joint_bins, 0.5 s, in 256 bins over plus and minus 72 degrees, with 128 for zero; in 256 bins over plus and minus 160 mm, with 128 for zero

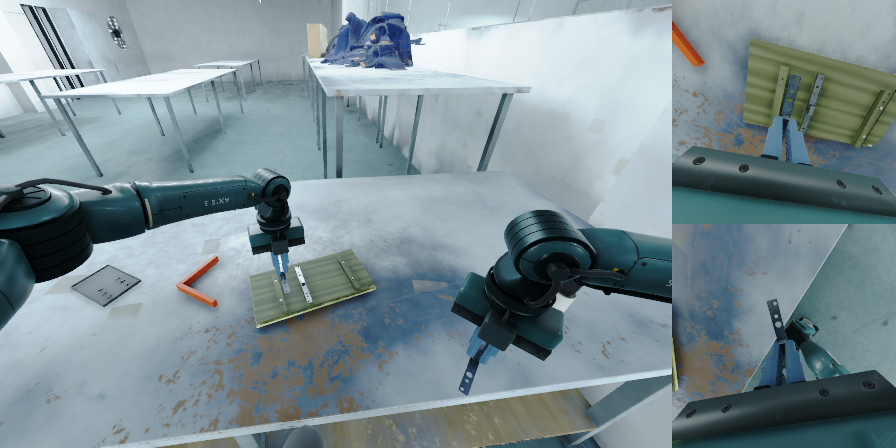R joints 87 72 -87 139 -91 91 112, 300 -248 913, 0 0 -100, -71 -71 0, 7. L joints 93 14 -106 65 -82 79 66, 559 75 868, 0 2 -100, 26 -97 -2, 7. Torso joints 349. Base. Camera 116 -9 1294, 82 -8 -57, -10 -99 0

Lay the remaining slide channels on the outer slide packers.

128 128 128 128 128 128 128 0 128 128 128 129 128 128 128 0 128 128 134 128
